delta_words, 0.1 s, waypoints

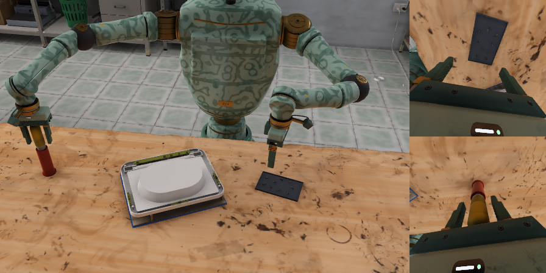R -560 789 1028, 0 100 0, -100 -1 -5, 58. L 237 814 986, 0 100 0, -39 0 -92, 106. Base. Camera 937, 0 60 80, 100 0 0

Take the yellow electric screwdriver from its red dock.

R up 1 tipaway 0 close 58 L right 0 cw 1 B500500501
